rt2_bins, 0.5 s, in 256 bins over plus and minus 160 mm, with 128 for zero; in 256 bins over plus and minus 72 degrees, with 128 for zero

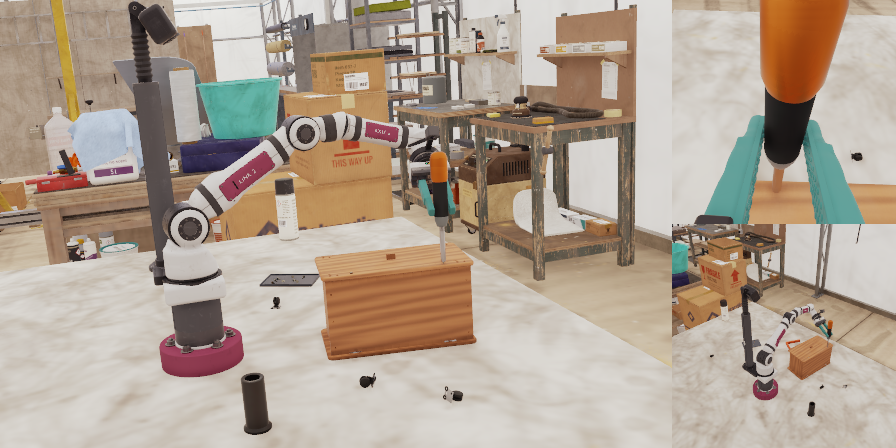R 489 -143 287, -17 -88 -45, -98 19 1, 29. Camera -60 -1504 608, 23 95 -22, 96 -25 -8

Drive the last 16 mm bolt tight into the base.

0 128 128 128 128 128 128 255
